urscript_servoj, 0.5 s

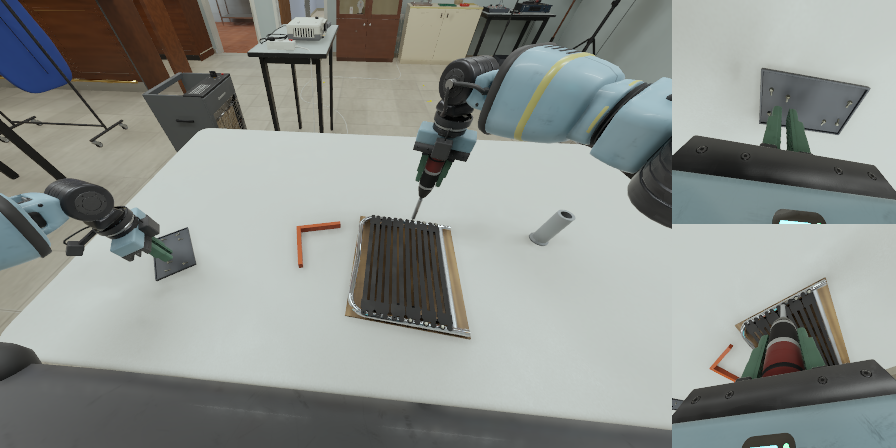R joints 129 18 -108 54 -72 86 53, 654 -183 186, -3 1 -100, -34 -94 0, 37. L joints 98 77 -86 96 90 -68 -40, 472 470 42, 8 -14 -99, 85 53 0, 9. Torso joints 392. Base. Head 5 50. Camera 197 7 531, 64 5 -76, 8 -100 0
servoj([2.2450, 0.3204, -1.8799, 0.9372, -1.2491, 1.5021, 0.9194]) # right
rq_move(169) # right
servoj([1.7186, 1.3383, -1.5079, 1.6710, 1.5695, -1.1936, -0.7047]) # left
rq_move(235) # left
set_torso([0.392])
set_base([0.000, 0.000, 0.0000])
set_head([0.0850, 0.8669])

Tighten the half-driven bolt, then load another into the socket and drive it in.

servoj([2.2473, 0.3207, -1.8792, 0.9386, -1.2482, 1.5041, 0.9208]) # right
rq_move(197) # right
servoj([1.7011, 1.3439, -1.5084, 1.6479, 1.5917, -1.1612, -0.7678]) # left
rq_move(233) # left
